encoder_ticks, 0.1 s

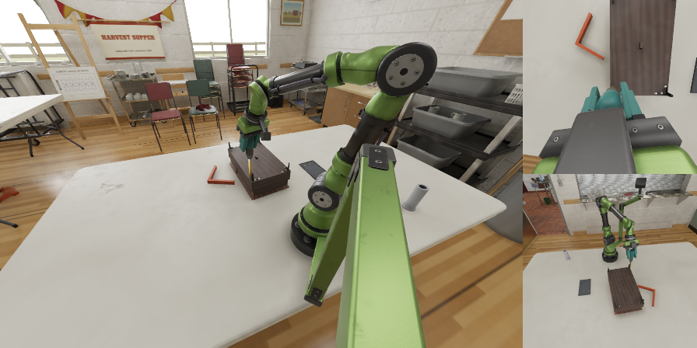R joints 11 -17 -3 125 -24 59 5, 305 -98 247, 33 -19 -93, -50 -87 0, 39. Camera 16 421 561, 33 -73 -60, -91 -41 0
2169,1855,2017,3475,1770,2715,2108,39

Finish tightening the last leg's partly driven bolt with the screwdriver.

2169,1858,2017,3478,1771,2714,2108,29
